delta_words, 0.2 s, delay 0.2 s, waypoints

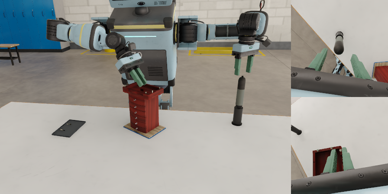R -26 323 930, 51 76 -40, -64 3 -76, 15. L 418 313 1008, 0 100 0, -88 0 -48, 62. Base. Camera 575, -1 38 92, 100 4 0

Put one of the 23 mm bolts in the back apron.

R left 70 away 10 tipaway 14 cw 17 tipright 11 open 2 L right 0 tipaway 0 B501500500
